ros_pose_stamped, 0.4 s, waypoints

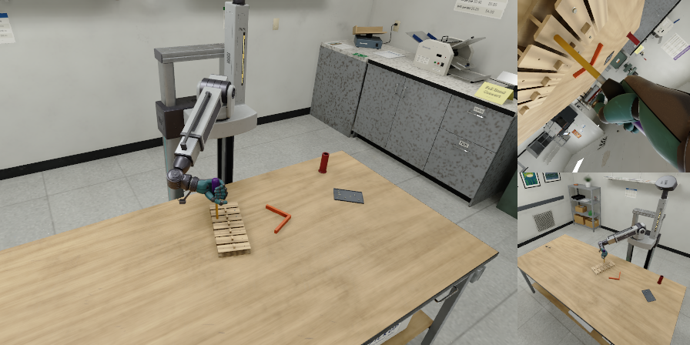R 586 -217 924, 96 25 -10, -26 95 -19, 0, tips 36 64 102, 19 32 73, 5 29 74, -8 26 68, -20 27 67. Base. Camera 1591 -749 1815, -69 47 -55, 53 85 6
pose: {position: {x: 0.5860, y: -0.2166, z: 0.9243}, orientation: {x: -0.162, y: 0.723, z: 0.020, w: 0.671}}
gripper: {position: 0.0000}
thumb: {thumb_x: 0.0358, thumb_y: 0.0641, thumb_z: 0.1021}
index: {index_x: 0.0188, index_y: 0.0315, index_z: 0.0733}
middle: {middle_x: 0.0054, middle_y: 0.0289, middle_z: 0.0739}
ring: {ring_x: -0.0083, ring_y: 0.0261, ring_z: 0.0683}
little: {little_x: -0.0201, little_y: 0.0275, little_z: 0.0674}
base: {forward: 0.0000, left: 0.0000, turn_left: 0.000}

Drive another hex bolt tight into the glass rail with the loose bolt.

pose: {position: {x: 0.5860, y: -0.2166, z: 0.9210}, orientation: {x: -0.163, y: 0.721, z: 0.019, w: 0.673}}
thumb: {thumb_x: 0.0342, thumb_y: 0.0656, thumb_z: 0.1022}
index: {index_x: 0.0194, index_y: 0.0305, index_z: 0.0685}
middle: {middle_x: 0.0054, middle_y: 0.0287, middle_z: 0.0737}
ring: {ring_x: -0.0084, ring_y: 0.0261, ring_z: 0.0642}
little: {little_x: -0.0174, little_y: 0.0284, little_z: 0.0535}
